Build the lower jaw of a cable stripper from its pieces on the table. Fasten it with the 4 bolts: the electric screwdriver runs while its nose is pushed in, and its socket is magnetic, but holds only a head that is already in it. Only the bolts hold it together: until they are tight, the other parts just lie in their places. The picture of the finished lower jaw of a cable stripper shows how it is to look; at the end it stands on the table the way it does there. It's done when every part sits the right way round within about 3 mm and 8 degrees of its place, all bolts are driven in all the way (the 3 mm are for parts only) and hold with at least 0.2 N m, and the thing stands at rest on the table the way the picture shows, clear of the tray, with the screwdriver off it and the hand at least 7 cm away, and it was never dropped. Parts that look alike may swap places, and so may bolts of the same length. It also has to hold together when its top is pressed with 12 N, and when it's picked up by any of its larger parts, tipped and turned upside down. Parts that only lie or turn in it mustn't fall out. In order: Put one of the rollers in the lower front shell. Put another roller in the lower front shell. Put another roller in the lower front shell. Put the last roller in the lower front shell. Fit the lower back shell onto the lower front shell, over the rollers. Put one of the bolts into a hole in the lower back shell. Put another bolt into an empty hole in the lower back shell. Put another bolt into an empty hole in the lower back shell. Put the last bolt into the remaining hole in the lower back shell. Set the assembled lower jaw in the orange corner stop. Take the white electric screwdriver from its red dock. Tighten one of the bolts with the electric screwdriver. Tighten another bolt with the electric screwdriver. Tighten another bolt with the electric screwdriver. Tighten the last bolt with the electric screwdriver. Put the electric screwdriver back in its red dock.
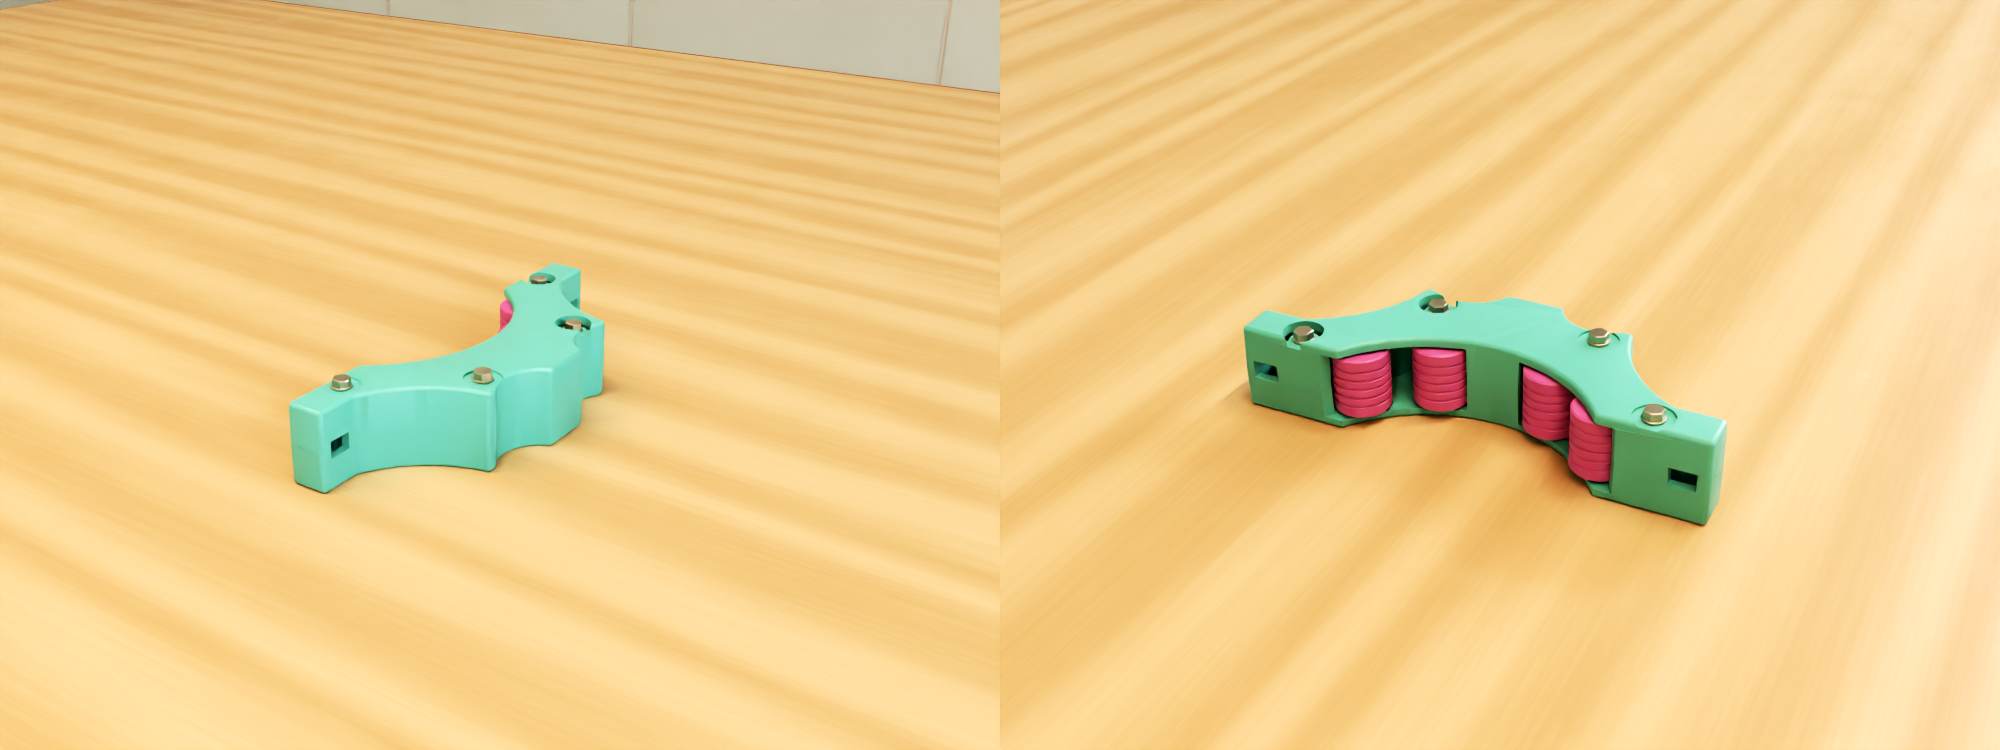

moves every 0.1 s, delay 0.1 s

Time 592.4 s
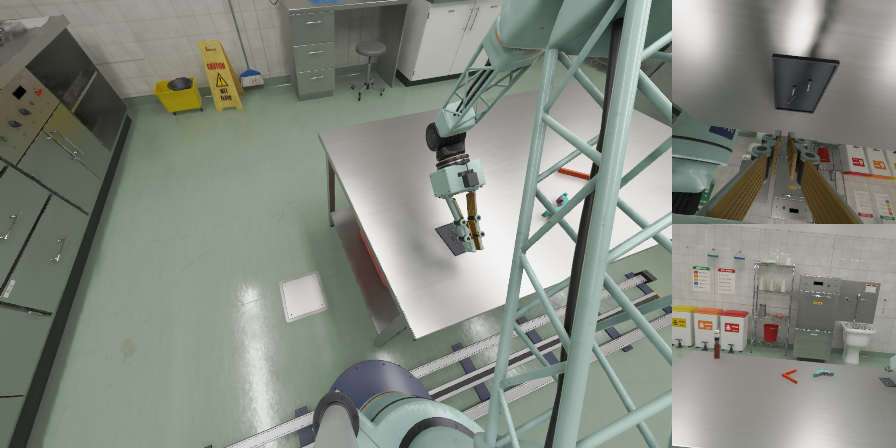C555 R602648335525557422595501532013e569499340 E538556

hold
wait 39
R500500501
R499501504
R498502508
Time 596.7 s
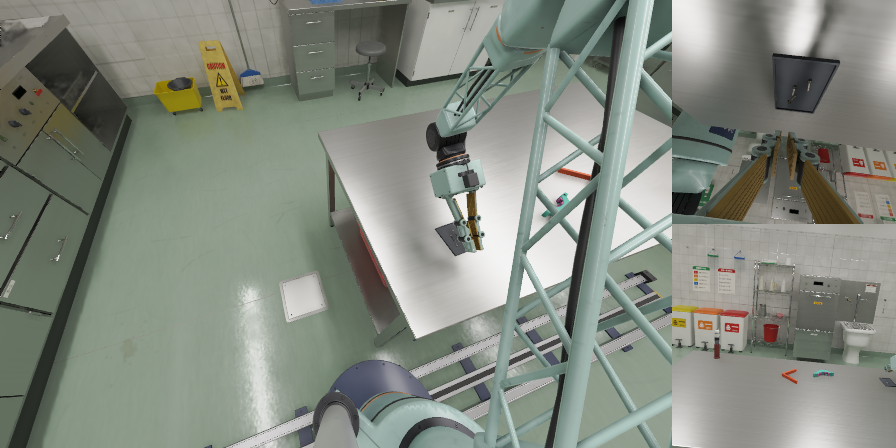C555 R602648335525557422595502531013e569499340 E538556

R496503512
R495504516
R494506521
R494507524
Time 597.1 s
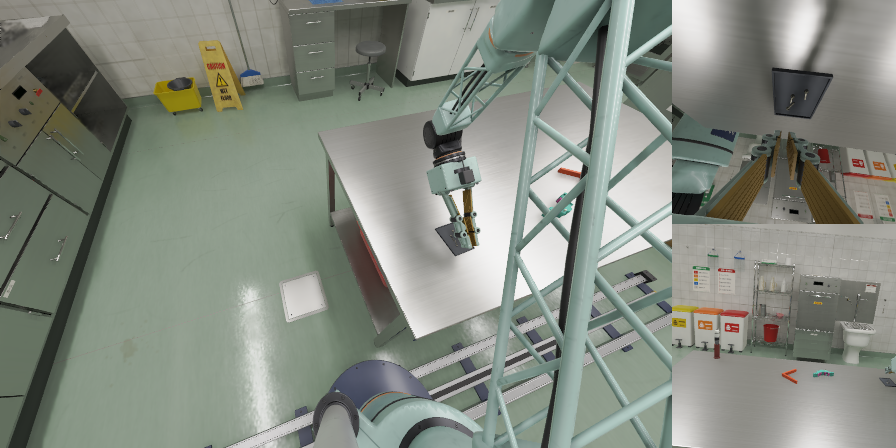C555 R600649340525557422595502531013e568502342 E538556

R493509524500499500500
R493510522
R494511518
R496513512
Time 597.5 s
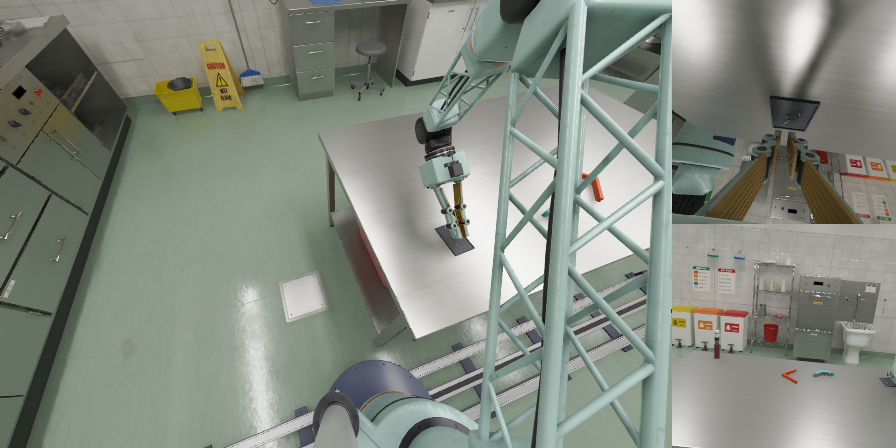C555 R598652350525557422595502532013e566509347 E538556

R498511506
R500509501
R500506500
R500503500
